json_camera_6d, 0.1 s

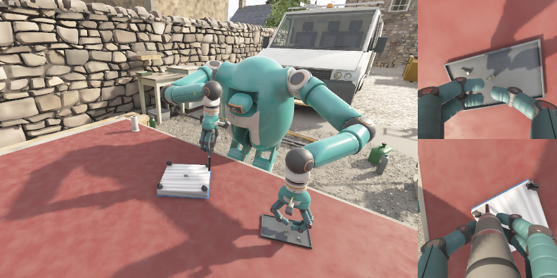R 4 34 869, -4 91 42, -47 35 -81, 24, tips 0 -21 145, 12 20 146, -12 20 146. L 257 275 662, 4 92 39, -83 -18 52, 8, tips 0 13 129, 12 -12 130, -12 -12 130. Base. Camera 1312, 2 -90 -43
{"right": {"position": [0.004, 0.034, 0.869], "rotation": [0.880, 0.228, -0.416, -0.474, 0.355, -0.806], "gripper": 0.024, "thumb": [0.000, -0.021, 0.145], "index": [0.012, 0.020, 0.146], "middle": [-0.012, 0.020, 0.146]}, "left": {"position": [0.257, 0.275, 0.662], "rotation": [-0.551, 0.345, -0.760, -0.833, -0.181, 0.522], "gripper": 0.008, "thumb": [0.000, 0.013, 0.129], "index": [0.012, -0.012, 0.130], "middle": [-0.012, -0.012, 0.130]}, "base": [0.000, 0.000, 0.000]}

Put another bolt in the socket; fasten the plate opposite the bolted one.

{"right": {"position": [0.003, 0.038, 0.871], "rotation": [0.881, 0.225, -0.415, -0.471, 0.352, -0.809], "gripper": 0.009, "thumb": [0.000, 0.000, 0.136], "index": [0.012, 0.002, 0.139], "middle": [-0.012, 0.004, 0.140]}, "left": {"position": [0.257, 0.275, 0.662], "rotation": [-0.551, 0.345, -0.760, -0.833, -0.181, 0.522], "gripper": 0.008, "thumb": [0.000, 0.013, 0.129], "index": [0.012, -0.012, 0.130], "middle": [-0.012, -0.012, 0.130]}, "base": [0.000, 0.000, 0.000]}
